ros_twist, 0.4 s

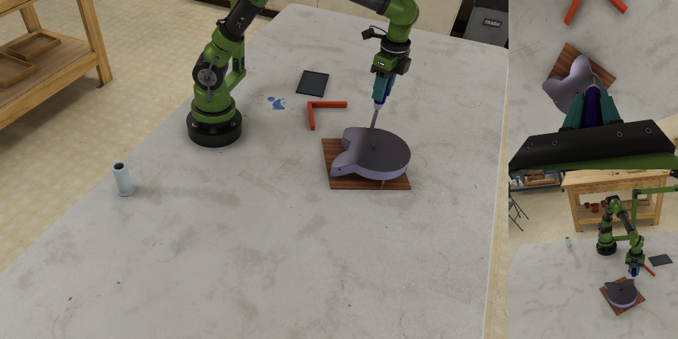R 446 137 195, 0 0 -100, 31 95 0, 28. Camera 542 -841 811, -31 64 -70, 90 44 1

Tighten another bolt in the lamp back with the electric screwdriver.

twist: {linear: {x: 0.000, y: 0.001, z: -0.004}, angular: {x: 0.00, y: 0.00, z: 0.00}}
gripper: {position: 0.000}
